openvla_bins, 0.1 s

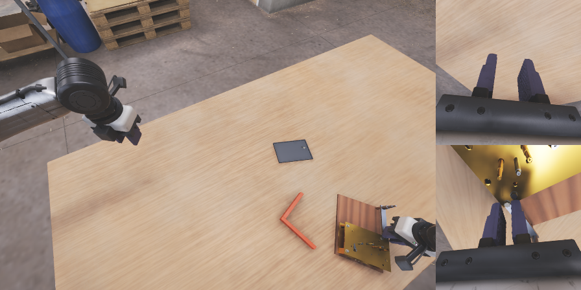R 553 286 541, 3 44 90, -75 -58 31, 12. L -240 -24 458, -1 47 89, 99 14 -7, 32. Base. Head 2 62. Camera 668, 0 -47 -88

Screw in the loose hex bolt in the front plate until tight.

128 128 128 128 128 128 24 128 128 128 128 128 128 87 128 128 128 128 128
